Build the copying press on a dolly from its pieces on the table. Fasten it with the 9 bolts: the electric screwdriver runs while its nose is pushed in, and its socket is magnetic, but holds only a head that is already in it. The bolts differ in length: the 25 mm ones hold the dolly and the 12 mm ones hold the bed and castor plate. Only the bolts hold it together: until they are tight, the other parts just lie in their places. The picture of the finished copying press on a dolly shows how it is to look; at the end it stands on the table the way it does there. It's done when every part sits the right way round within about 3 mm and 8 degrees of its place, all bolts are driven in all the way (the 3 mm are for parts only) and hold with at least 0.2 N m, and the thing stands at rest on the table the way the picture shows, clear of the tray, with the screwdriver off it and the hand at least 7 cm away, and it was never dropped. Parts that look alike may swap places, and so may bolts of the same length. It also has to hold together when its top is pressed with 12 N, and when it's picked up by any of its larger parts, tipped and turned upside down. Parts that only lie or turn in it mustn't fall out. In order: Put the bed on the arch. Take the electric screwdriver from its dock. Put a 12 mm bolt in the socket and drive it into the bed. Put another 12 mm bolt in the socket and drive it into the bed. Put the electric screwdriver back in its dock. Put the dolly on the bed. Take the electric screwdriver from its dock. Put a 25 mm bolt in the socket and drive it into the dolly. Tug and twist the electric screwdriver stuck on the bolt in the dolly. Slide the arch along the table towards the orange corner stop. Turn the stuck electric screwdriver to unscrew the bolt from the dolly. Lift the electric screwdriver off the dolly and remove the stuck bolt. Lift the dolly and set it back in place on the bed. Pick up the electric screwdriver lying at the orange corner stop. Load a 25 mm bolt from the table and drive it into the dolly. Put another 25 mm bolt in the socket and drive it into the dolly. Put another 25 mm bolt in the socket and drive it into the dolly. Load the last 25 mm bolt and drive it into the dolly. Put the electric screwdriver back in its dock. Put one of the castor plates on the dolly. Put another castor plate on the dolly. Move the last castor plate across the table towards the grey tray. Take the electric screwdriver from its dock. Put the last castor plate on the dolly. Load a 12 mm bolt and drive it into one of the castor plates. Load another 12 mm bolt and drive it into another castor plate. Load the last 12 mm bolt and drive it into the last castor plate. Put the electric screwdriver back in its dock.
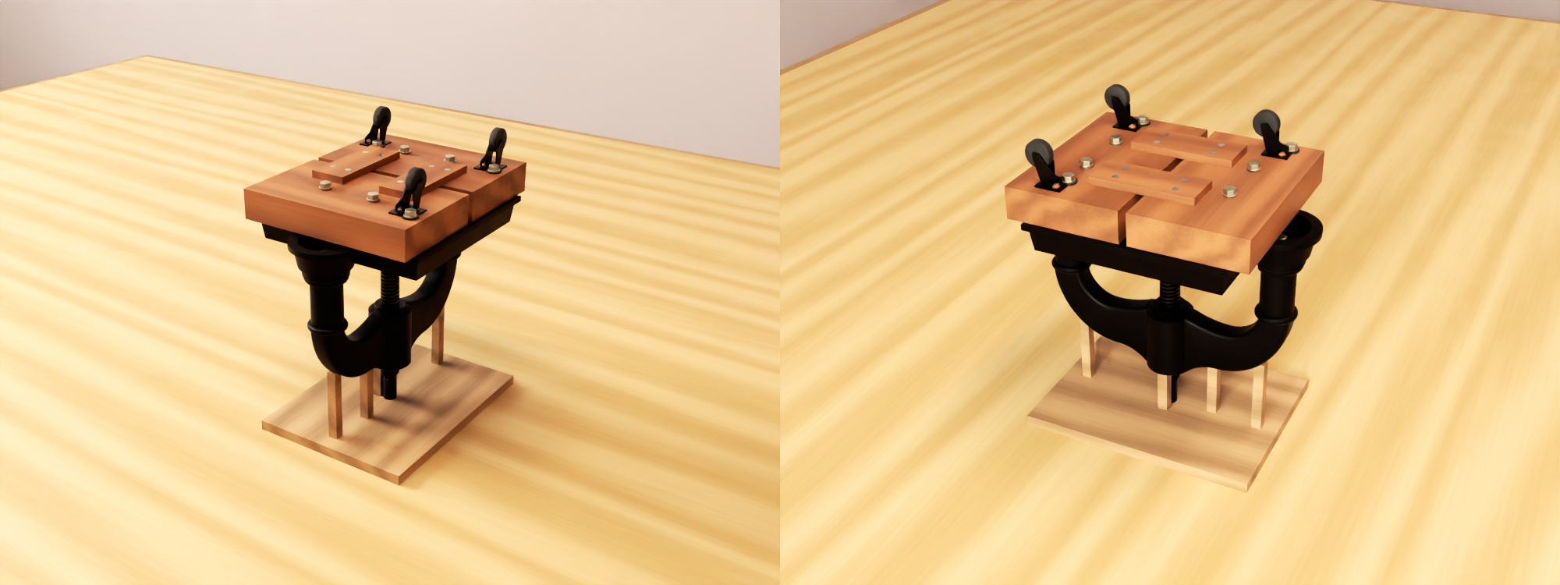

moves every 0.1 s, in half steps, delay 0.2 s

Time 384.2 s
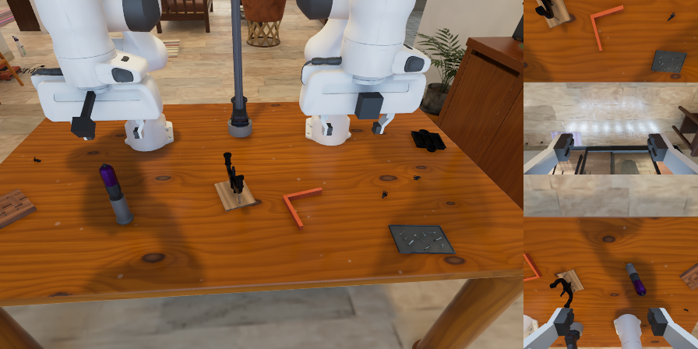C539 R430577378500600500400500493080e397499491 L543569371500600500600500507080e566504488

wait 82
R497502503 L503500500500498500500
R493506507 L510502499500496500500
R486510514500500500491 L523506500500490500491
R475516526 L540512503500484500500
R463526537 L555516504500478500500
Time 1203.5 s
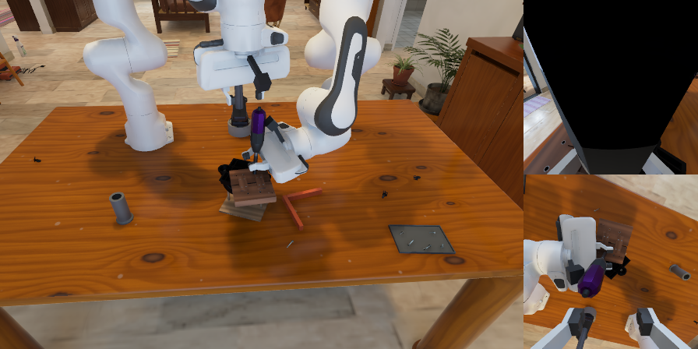C539 R492573411501600499409500459055e406500493 L492614409407511464464498593034e563506483

hold
L503500500
L509498503
L517498506
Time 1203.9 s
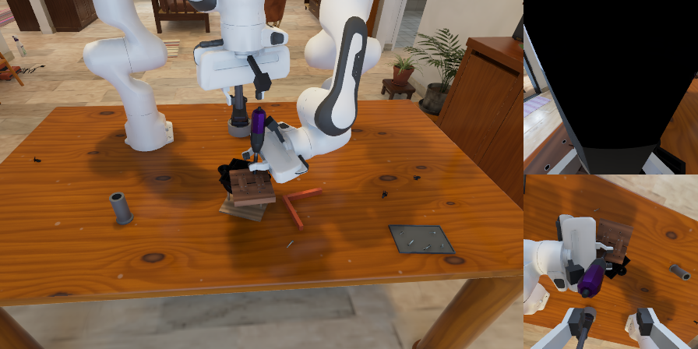C539 R492573411501600499409500459055e406500493 L492614410407511464464498593034e563506483

L524498510
L531498511
L537496514
L545498517
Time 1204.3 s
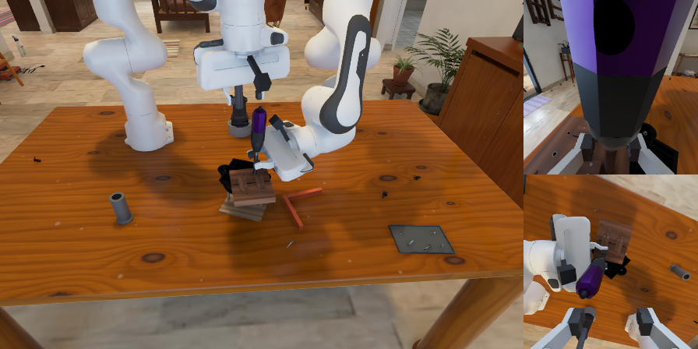C539 R492573411501600499409500459055e406500493 L497614411407512464464498593034e565505486

R501498499 L550500518
R504498499 L552504521500502500500
R507498501 L554508519
R509500503 L552514512499506501500
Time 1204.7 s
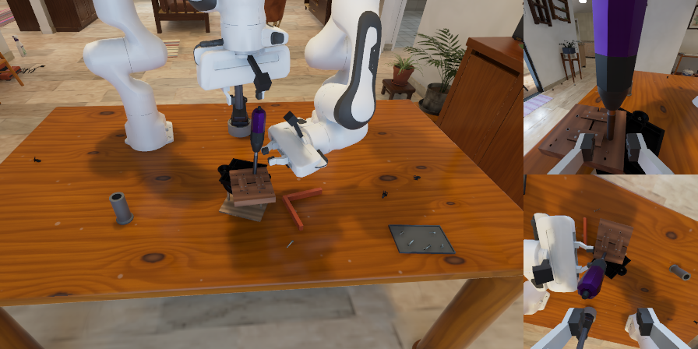C539 R493572411501600499409500459055e406500493 L506614415407512464464498593034e566503489

R510500501 L550522504499510504500
R510500499 L544530496499516507500
R510498501 L540534486496520507500
R510500501 L538538481496522507500
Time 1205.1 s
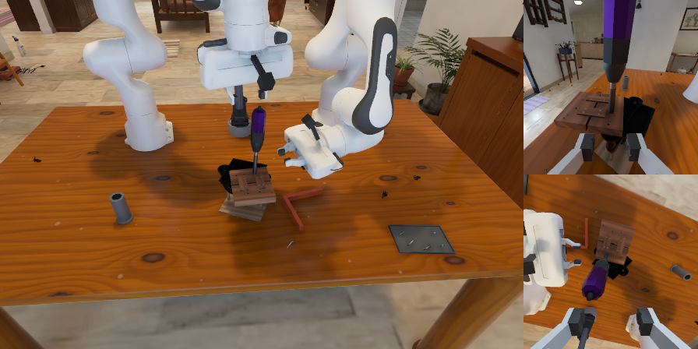C539 R495572411501600499409500459055e407500492 L518618417405509471471498596034e572506484

R510500501 L538538481497522509500
R510500501 L534536483497520509500
R511498503 L528530486497516509500
R510498501 L521522487497512506500
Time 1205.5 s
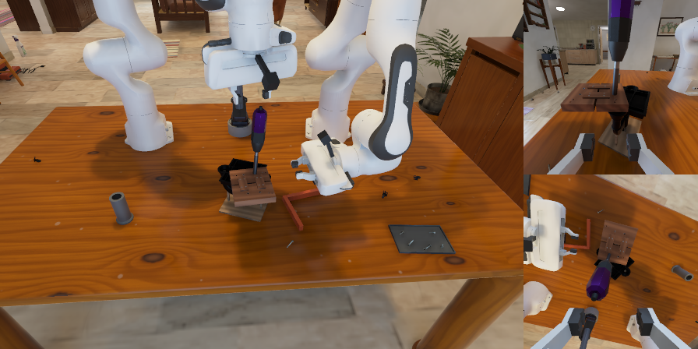C539 R497572411501600499409500459055e408501491 L526626413401503487487499599034e579515469

R507500501 L514514491500508503500
R506500500 L506506494
R504500501 L501502499500500500500
R503500500
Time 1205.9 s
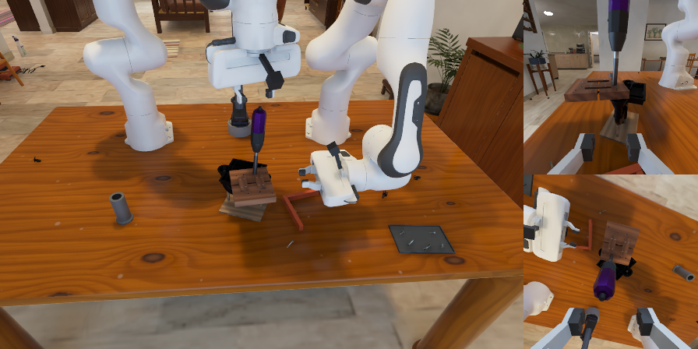C539 R499572411501600499409500459055e409501490 L529629411400500493493500600034e581520464

hold
L500500500
hold
hold
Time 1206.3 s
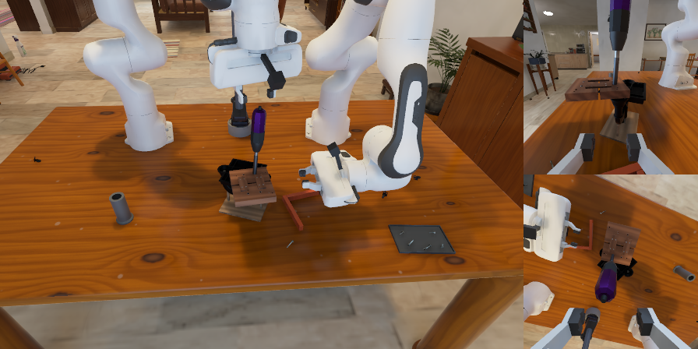C539 R499572411501600499409500459055e409501490 L529629411400500493493500600034e581520464

hold
hold
hold
hold
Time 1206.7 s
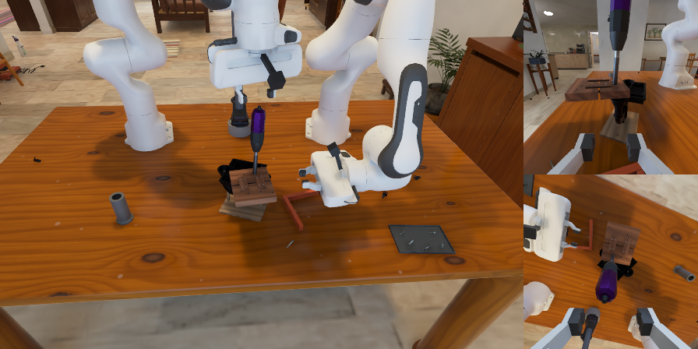C539 R499572411501600499409500459055e409501490 L529629411400500493493500600034e581520464

hold
hold
hold
hold
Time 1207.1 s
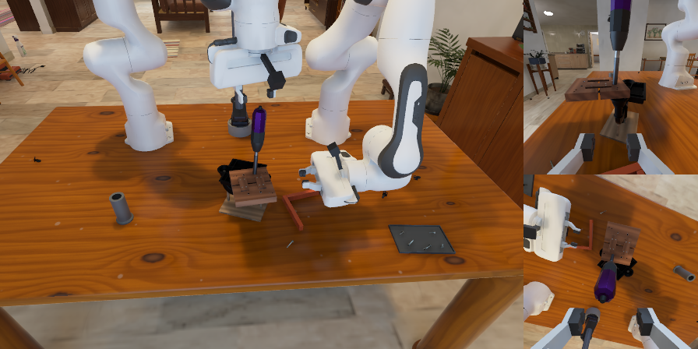C539 R499572411501600499409500459055e409501490 L529629411400500493493500600034e581520464

hold
hold
hold
hold
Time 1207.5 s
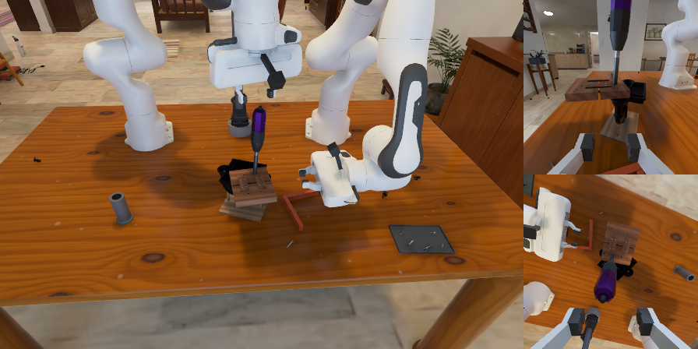C539 R499572411501600499409500459055e409501490 L529629411400500493493500600034e581520464

hold
hold
hold
hold
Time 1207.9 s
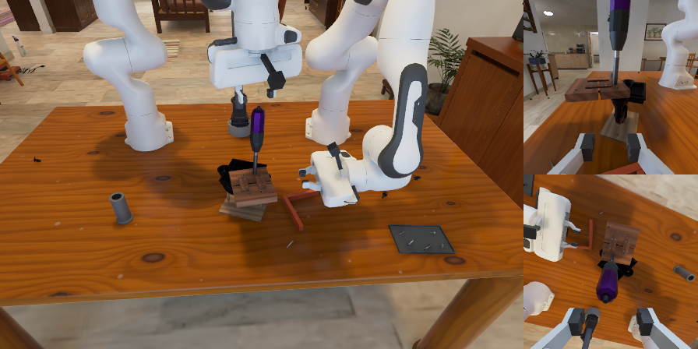C539 R499572411501600499409500459055e409501490 L529629411400500493493500600034e581520464

hold
hold
hold
hold
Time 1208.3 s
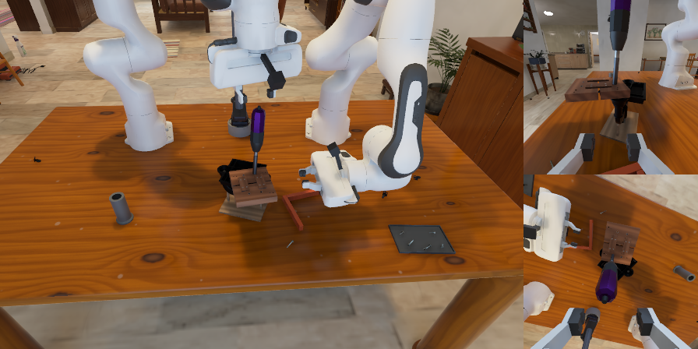C539 R499572411501600499409500459055e409501490 L529629411400500493493500600034e581520464

hold
hold
hold
hold
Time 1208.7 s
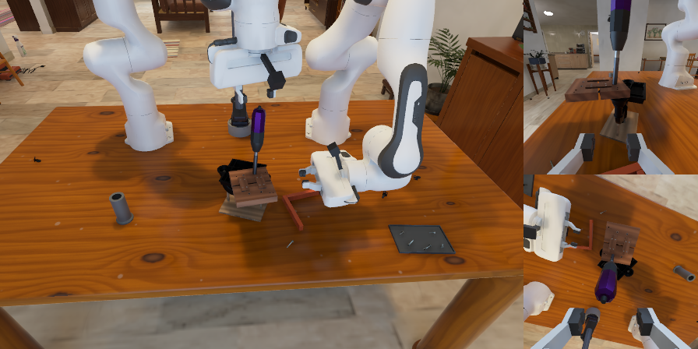C539 R499572411501600499409500459055e409501490 L529629411400500493493500600034e581520464

hold
hold
hold
hold
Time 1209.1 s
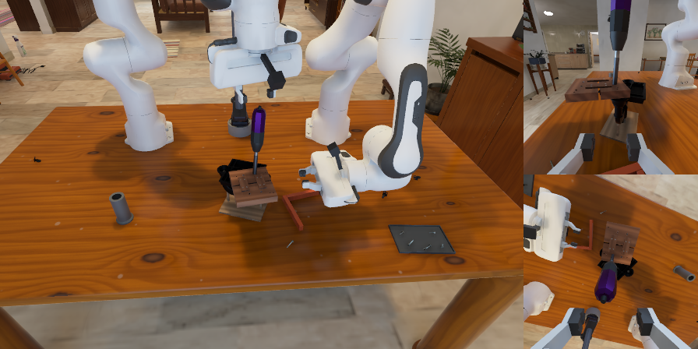C539 R499572411501600499409500459055e409501490 L529629411400500493493500600034e581520464

hold
hold
hold
hold
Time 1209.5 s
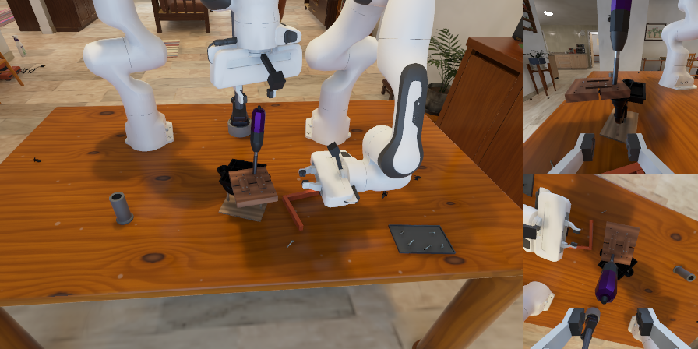C539 R499572411501600499409500459055e409501490 L529629411400500493493500600034e581520464

hold
hold
hold
hold
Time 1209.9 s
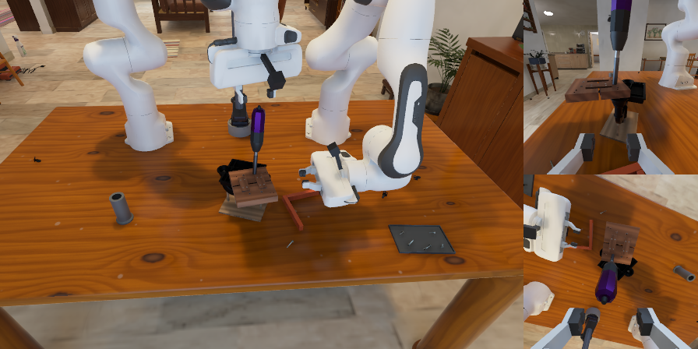C539 R499572411501600499409500459055e409501490 L529629411400500493493500600034e581520464

hold
hold
hold
hold
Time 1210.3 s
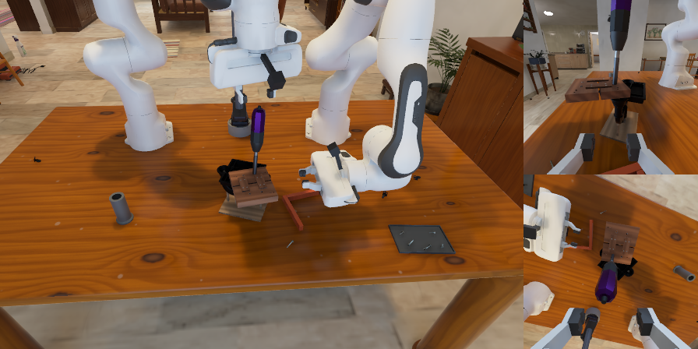C539 R499572411501600499409500459055e409501490 L529629411400500493493500600034e581520464

hold
hold
hold
hold
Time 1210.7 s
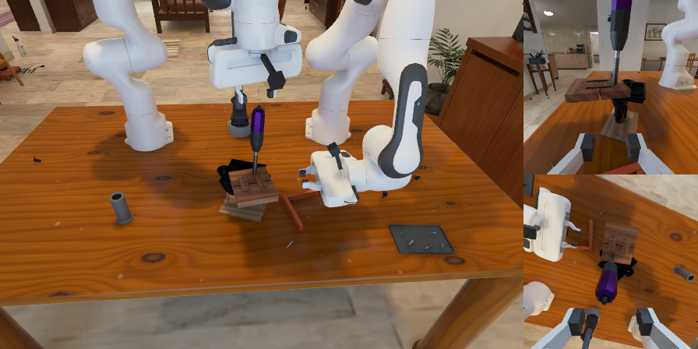C539 R499572411501600499409500459055e409501490 L529629411400500493493500600034e581520464

hold
hold
hold
hold
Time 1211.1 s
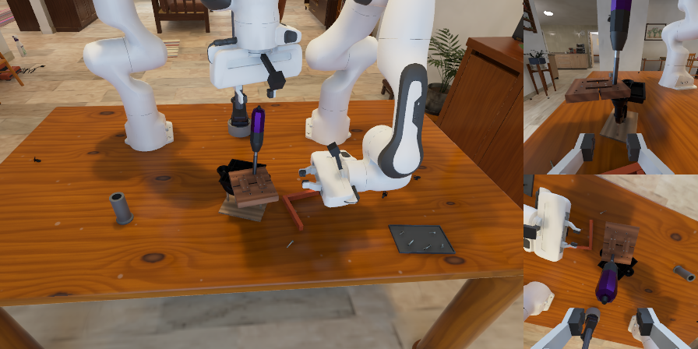C539 R499572411501600499409500459055e409501490 L529629411400500493493500600034e581520464

hold
hold
hold
hold
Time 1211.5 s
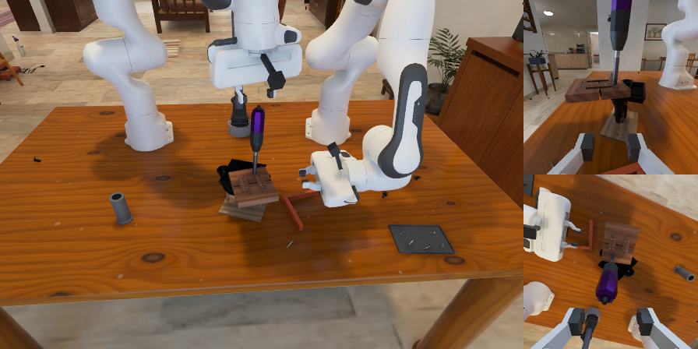C539 R499572411501600499409500459055e409501490 L529629411400500493493500600034e581520464

hold
hold
hold
hold
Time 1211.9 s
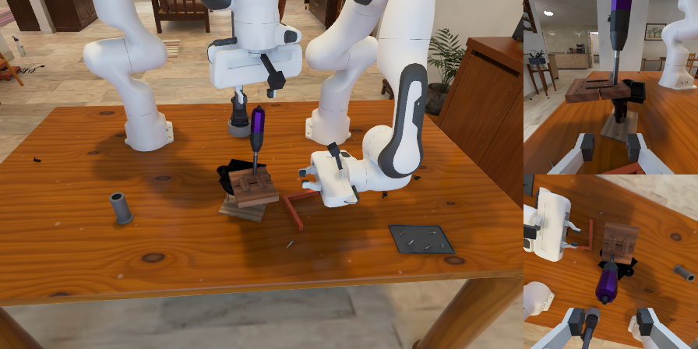C539 R499572411501600499409500459055e409501490 L529629411400500493493500600034e581520464

hold
hold
hold
hold
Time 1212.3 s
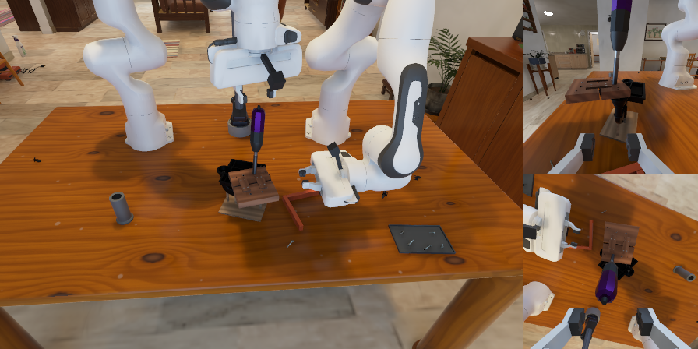C539 R499572411501600499409500459055e409501490 L529629411400500493493500600034e581520464

hold
hold
hold
hold
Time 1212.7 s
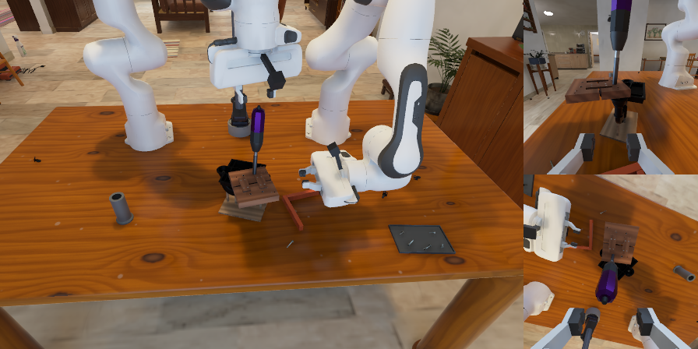C539 R499572411501600499409500459055e409501490 L529629411400500493493500600034e581520464

hold
hold
hold
hold
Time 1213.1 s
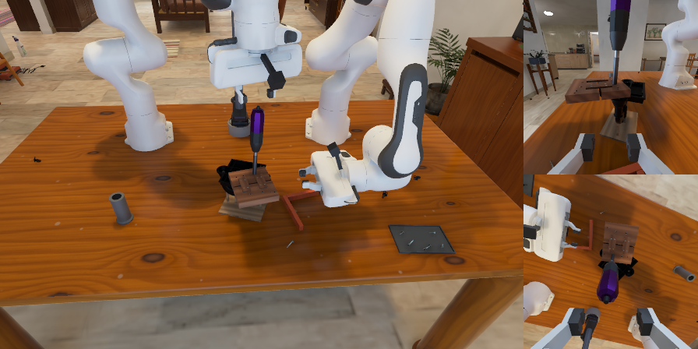C539 R499572411501600499409500459055e409501490 L529629411400500493493500600034e581520464

hold
hold
hold
hold
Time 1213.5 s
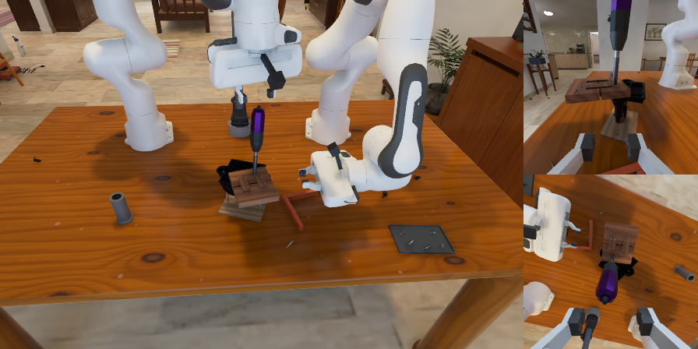C539 R499572411501600499409500459055e409501490 L529629411400500493493500600034e581520464

hold
hold
hold
hold
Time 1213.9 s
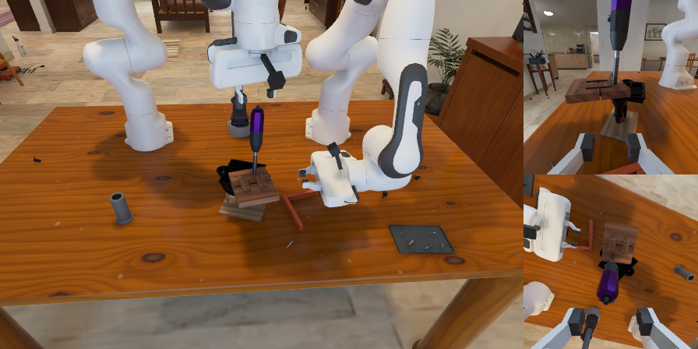C539 R499572411501600499409500459055e409501490 L529629411400500493493500600034e581520464

hold
hold
hold
hold
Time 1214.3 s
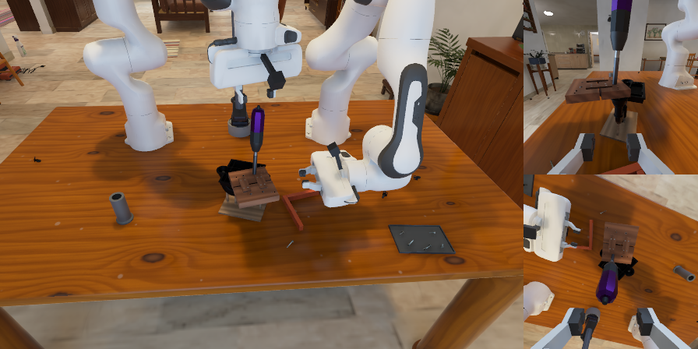C539 R499572411501600499409500459055e409501490 L529629411400500493493500600034e581520464

hold
hold
hold
hold
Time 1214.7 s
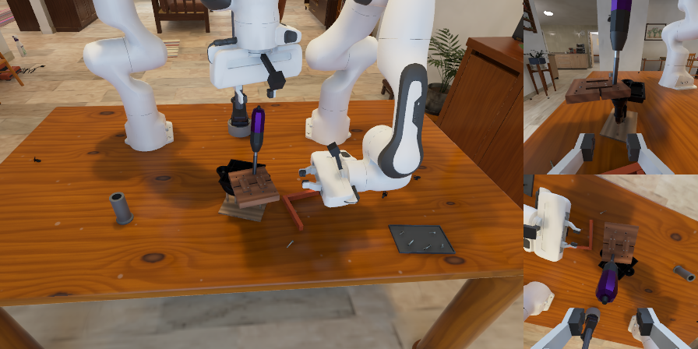C539 R499572411501600499409500459055e409501490 L529629411400500493493500600034e581520464

hold
hold
hold
hold
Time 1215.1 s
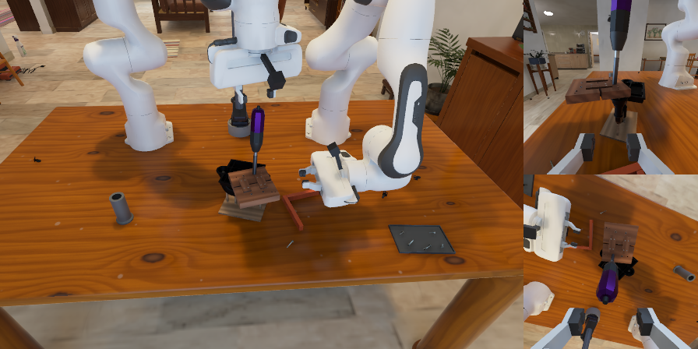C539 R499572411501600499409500459055e409501490 L529629411400500493493500600034e581520464

hold
hold
hold
hold
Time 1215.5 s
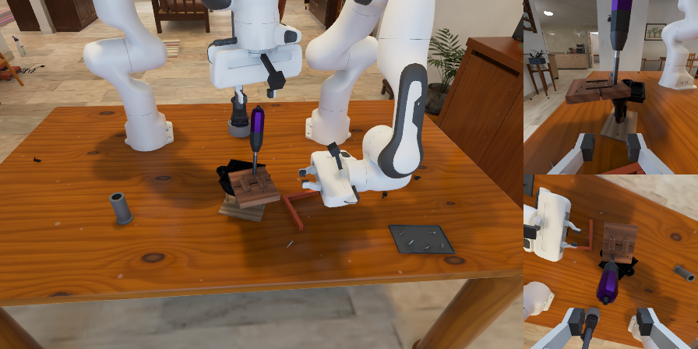C539 R499572411501600499409500459055e409501490 L529629411400500493493500600034e581520464

hold
hold
hold
hold
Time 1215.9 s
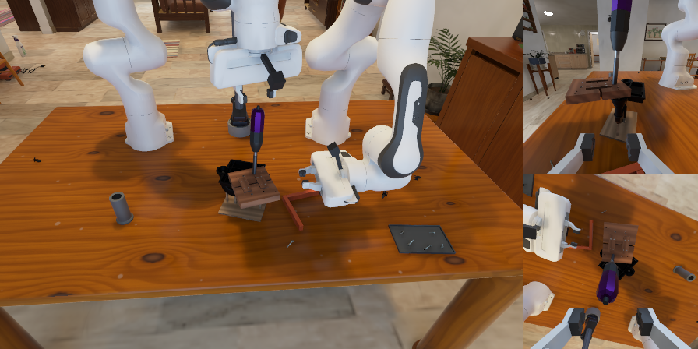C539 R499572411501600499409500459055e409501490 L529629411400500493493500600034e581520464

hold
R500500500500502500500
R500500500500506500500 L503500500
R500500500500512500500 L508500500
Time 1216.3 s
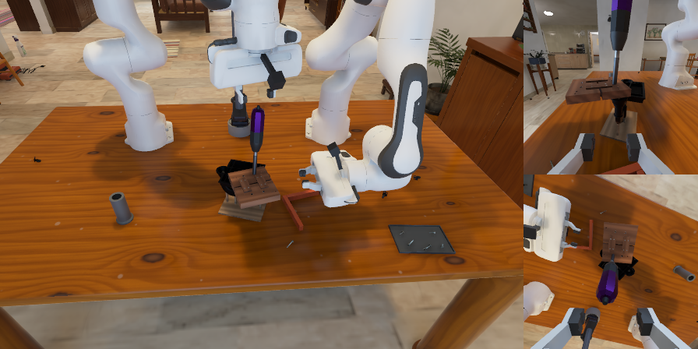C539 R499572411501600499408500460055e409501490 L529629411400500493493500600034e581520464

R500502503500520500500 L514500500
R500504503499528499500 L517500500
R500504503497532500500 L521498501
R500502503497534500500 L521498501
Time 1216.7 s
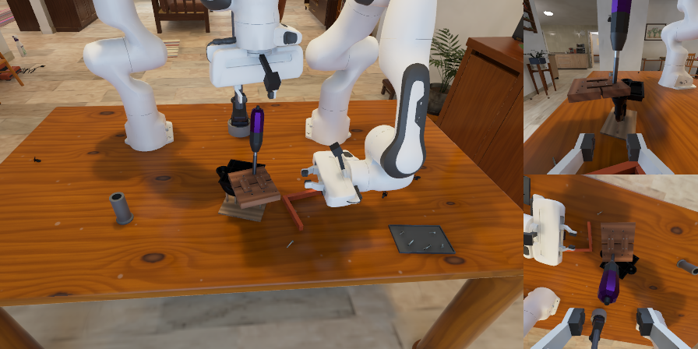C539 R499572412501600499404500471055e409501490 L531629411400500493493500600034e582520464

R499504504499536499500 L518498501
R500504503499536499500 L513500501
R500504503497534500500 L508500500
R501502504497534500500
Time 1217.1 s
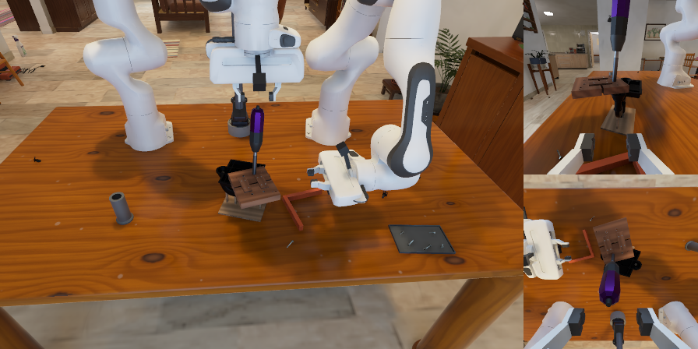C539 R499573412501600497400501501055e408501491 L535629411400500493493500600034e584520464

R501504504499534499500
R500504503499536499500
R499504504497536500500
R499504504497534500500
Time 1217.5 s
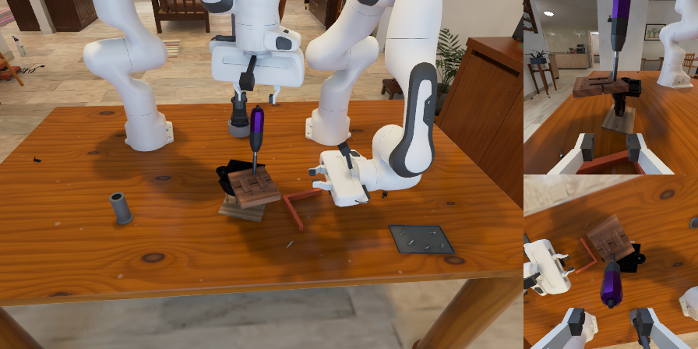C539 R499574413500600495403501524055e408501492 L536629411400500493493500600034e584520464

R501506504497534500500
R500504503499536499500
R501504504499534499500
R500504503497534500500
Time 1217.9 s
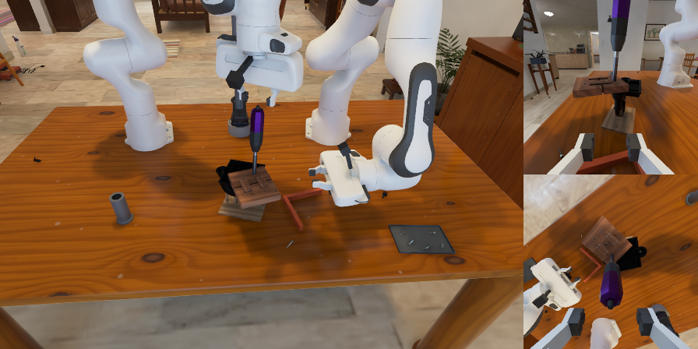C539 R499575414499600493413502550055e408501492 L536629411400500493493500600034e584520464

R499506504497534500500
R499504504499532499500
R499502504499530499500
R500502503499522499500
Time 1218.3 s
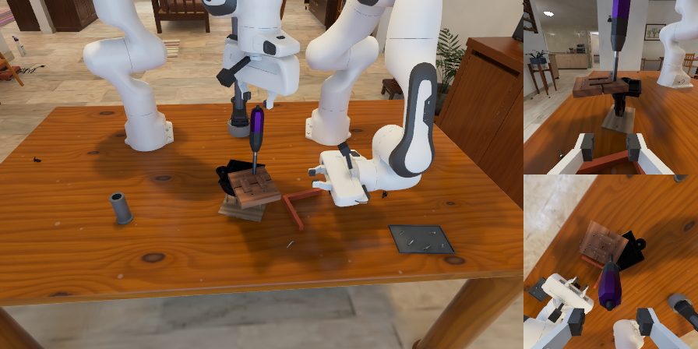C539 R499576415497600492431504573055e408500493 L536629411400500493493500600034e584520464

R501502501499514499500
R500500500500508500500
hold
hold
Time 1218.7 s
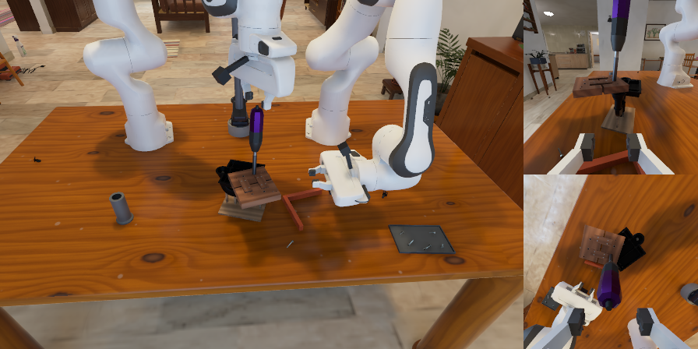C539 R499576415497600492442505581055e408500493 L536629411400500493493500600034e584520464

hold
hold
hold
hold
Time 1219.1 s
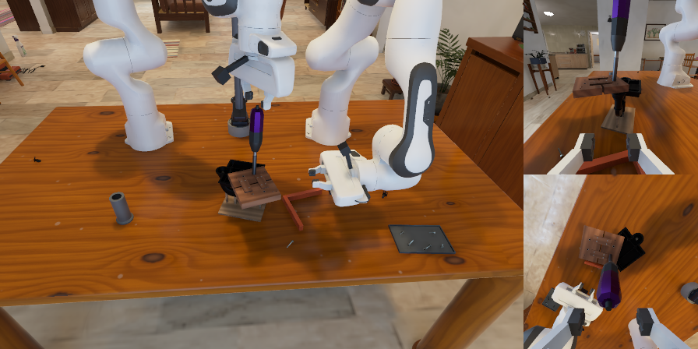C539 R499576415497600492442505581055e408500493 L536629411400500493493500600034e584520464

hold
hold
hold
hold
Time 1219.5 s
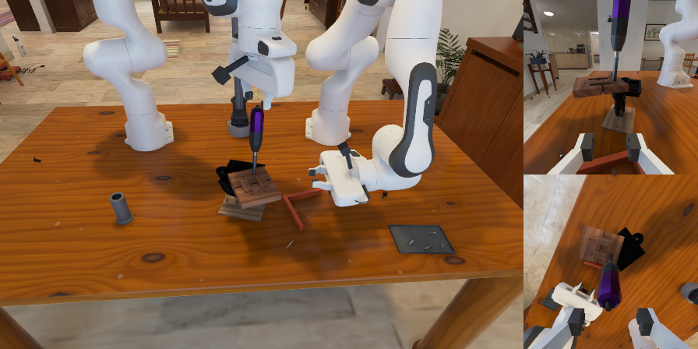C539 R499576415497600492441505581055e408500493 L536629411400500493493500600034e584520464

hold
hold
hold
hold
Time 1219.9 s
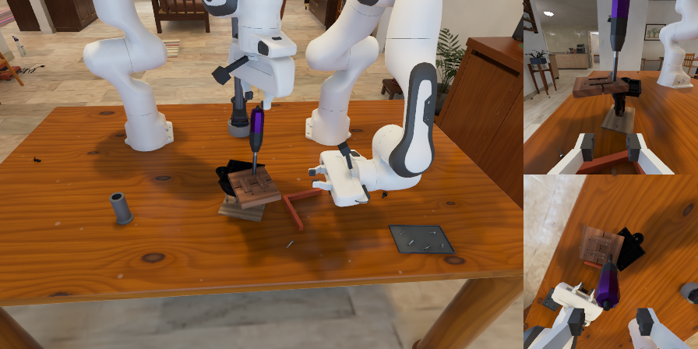C539 R499576415497600492441505581055e408500493 L536629411400500493493500600034e584520464

hold
hold
hold
hold
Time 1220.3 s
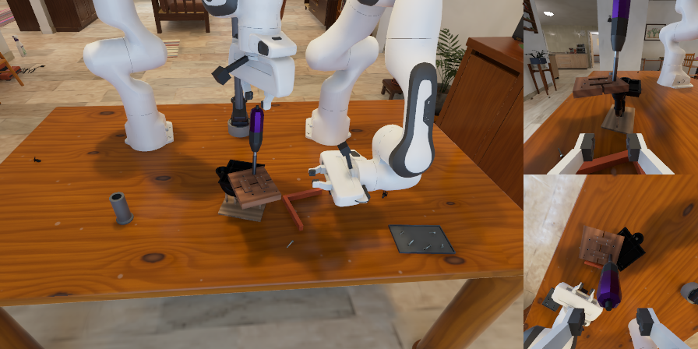C539 R499576415497600492441505581055e408500493 L536629411400500493493500600034e584520464

hold
hold
hold
hold
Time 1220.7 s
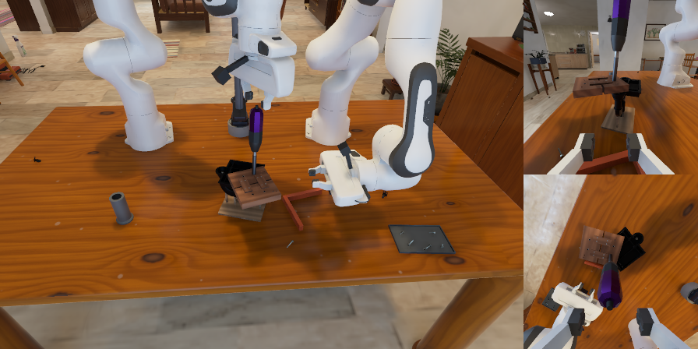C539 R499576415497600492441505581055e408500493 L536629411400500493493500600034e584520464

hold
hold
hold
hold
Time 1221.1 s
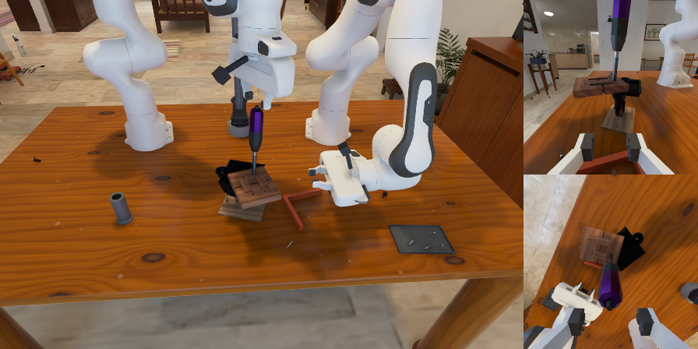C539 R499576415497600492441505581055e408500493 L536629411400500493493500600034e584520464

hold
hold
hold
hold
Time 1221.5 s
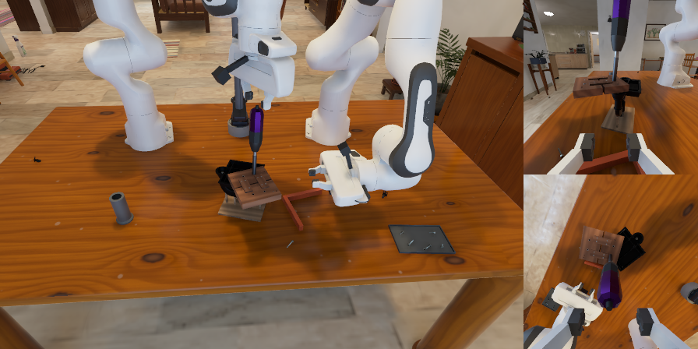C539 R499576415497600492441505581055e408500493 L536629411400500493493500600034e584520464

hold
hold
hold
hold
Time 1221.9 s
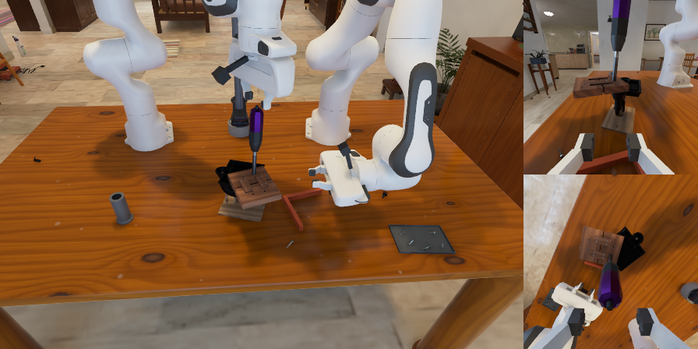C539 R499576415497600492441505581055e408500493 L536629411400500493493500600034e584520464

hold
hold
hold
hold
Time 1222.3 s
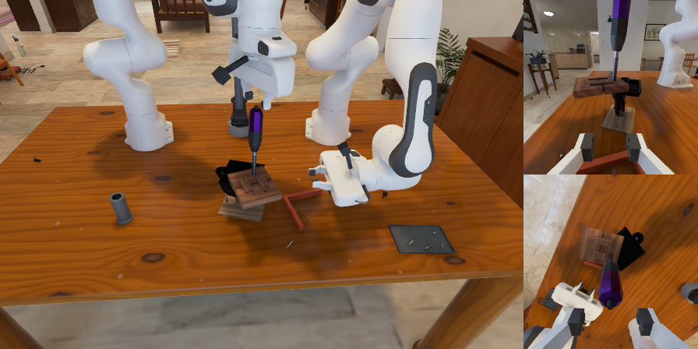C539 R499576415497600492441505581055e408500493 L536629411400500493493500600034e584520464

hold
hold
hold
hold
